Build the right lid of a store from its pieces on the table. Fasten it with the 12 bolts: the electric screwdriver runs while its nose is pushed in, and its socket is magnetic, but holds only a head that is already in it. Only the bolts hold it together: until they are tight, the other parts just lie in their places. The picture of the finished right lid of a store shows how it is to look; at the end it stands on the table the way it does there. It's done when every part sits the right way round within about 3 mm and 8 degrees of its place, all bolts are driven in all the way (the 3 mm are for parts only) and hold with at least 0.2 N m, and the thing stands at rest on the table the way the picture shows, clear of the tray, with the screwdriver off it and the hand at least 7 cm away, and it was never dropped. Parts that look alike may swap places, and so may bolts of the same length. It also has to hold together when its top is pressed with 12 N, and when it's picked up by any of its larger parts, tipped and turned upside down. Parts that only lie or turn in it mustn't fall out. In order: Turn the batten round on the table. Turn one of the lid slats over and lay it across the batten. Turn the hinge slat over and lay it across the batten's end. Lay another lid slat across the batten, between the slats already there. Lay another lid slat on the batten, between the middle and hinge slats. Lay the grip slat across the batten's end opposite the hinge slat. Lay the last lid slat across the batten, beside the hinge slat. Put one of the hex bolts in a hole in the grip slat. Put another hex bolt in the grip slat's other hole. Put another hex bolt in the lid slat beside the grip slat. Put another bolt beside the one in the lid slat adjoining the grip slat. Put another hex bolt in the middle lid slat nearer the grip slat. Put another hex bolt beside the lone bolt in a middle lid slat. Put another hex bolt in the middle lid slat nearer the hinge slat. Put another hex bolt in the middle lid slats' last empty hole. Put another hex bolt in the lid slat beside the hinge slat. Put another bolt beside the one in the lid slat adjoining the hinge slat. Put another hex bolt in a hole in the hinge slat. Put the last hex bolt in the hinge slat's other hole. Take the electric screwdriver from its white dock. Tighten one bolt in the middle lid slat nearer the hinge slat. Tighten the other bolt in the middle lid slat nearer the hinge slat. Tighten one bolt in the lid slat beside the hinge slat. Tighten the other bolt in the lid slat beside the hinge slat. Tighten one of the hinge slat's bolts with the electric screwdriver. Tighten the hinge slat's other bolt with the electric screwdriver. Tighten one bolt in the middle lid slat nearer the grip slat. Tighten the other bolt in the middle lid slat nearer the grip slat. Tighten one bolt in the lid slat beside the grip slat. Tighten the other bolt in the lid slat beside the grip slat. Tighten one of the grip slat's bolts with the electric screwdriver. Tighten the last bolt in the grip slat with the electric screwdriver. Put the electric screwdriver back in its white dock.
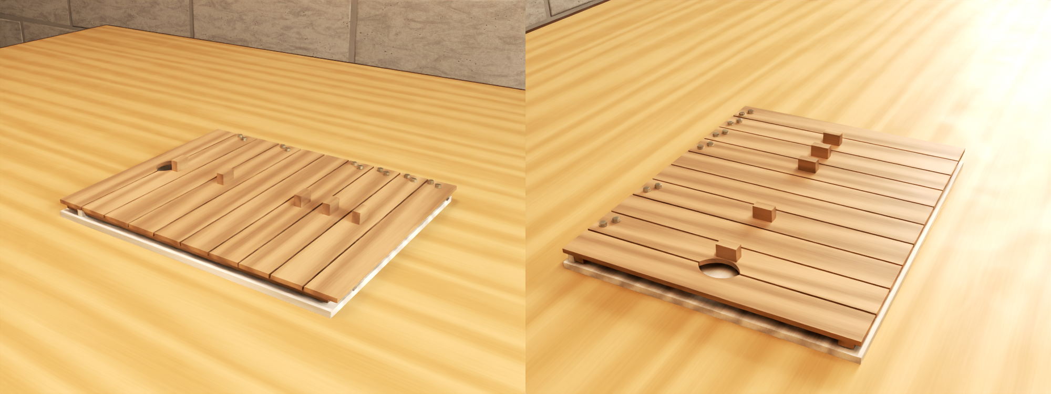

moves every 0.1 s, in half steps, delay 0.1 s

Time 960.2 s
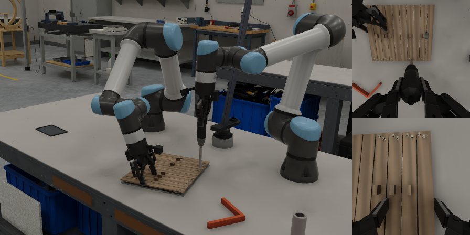C517 R482668605534594493462507408085 L531618630498600500538501592034

L501506498
hold
L500500500
L499502498
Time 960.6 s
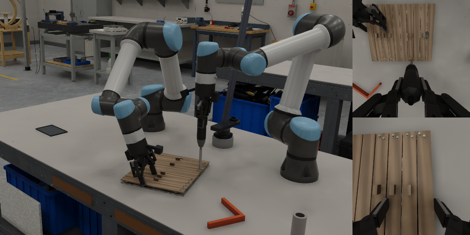C517 R482668605534594493462507408085 L531619630498600499538501592034

hold
L502502501
L503502503
hold
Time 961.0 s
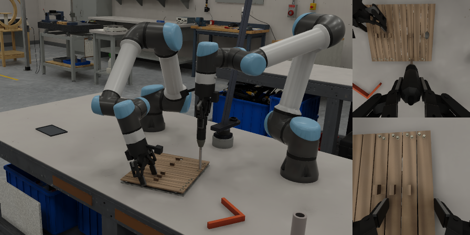C517 R482668605534594493462507408085 L531619630498600499538501592034

L499502504
L498502501
hold
hold
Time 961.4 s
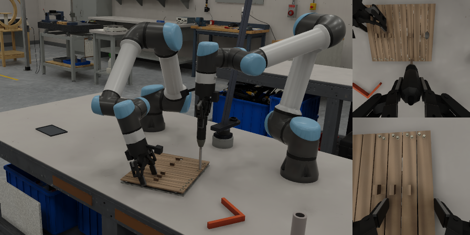C517 R482668605534594493462507408085 L531619630498600499538502592034

L501502498
L501504498
L500508500
L500510500
